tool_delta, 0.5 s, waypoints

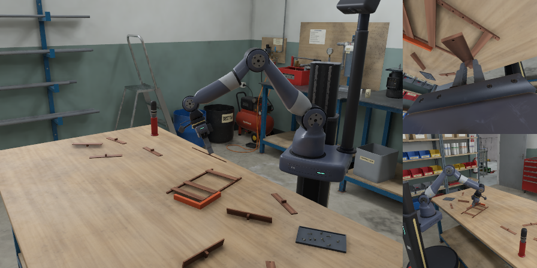R 41 542 1480, 39 88 -26, -6 31 95, 17. Base. Camera 660, 0 30 95, 100 0 0

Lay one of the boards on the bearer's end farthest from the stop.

R434534551515473572495
